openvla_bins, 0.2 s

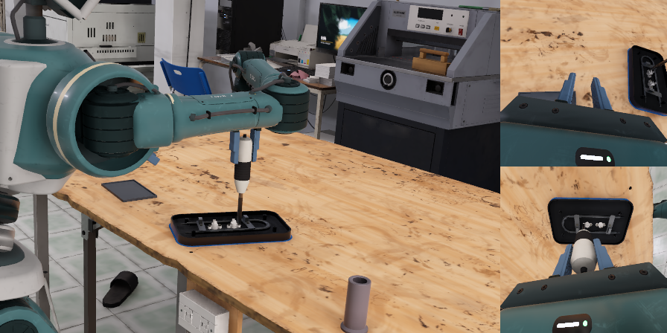R -15 -22 1528, -6 95 29, -86 10 -50, 37. L -250 -22 1725, 72 51 46, 36 29 -89, 30. Base. Camera 592, 6 -96 -28

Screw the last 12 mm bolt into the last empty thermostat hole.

128 130 128 128 128 128 0 128 128 128 128 128 128 70 128 128 128
